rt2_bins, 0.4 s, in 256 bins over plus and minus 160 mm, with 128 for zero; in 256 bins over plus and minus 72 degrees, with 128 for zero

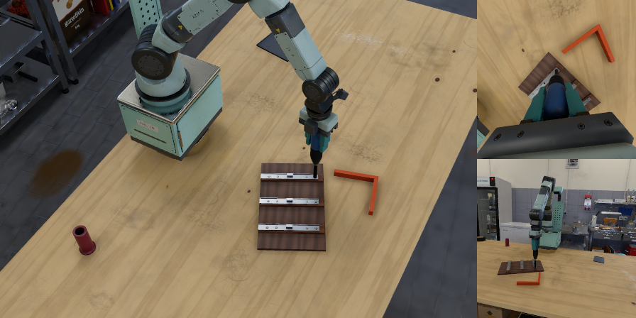R 468 37 176, 0 0 -100, 99 -16 0, 36. Camera 917 -1001 1465, -37 53 -77, 86 51 -6

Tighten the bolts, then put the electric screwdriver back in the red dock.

0 128 128 127 128 128 128 185
